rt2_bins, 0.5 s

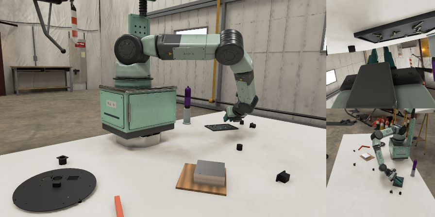R 100 516 802, -72 44 -54, -52 -86 0, 22. Camera 806 -572 1091, -74 65 -19, 66 75 2

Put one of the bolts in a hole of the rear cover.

0 128 128 125 128 128 128 225
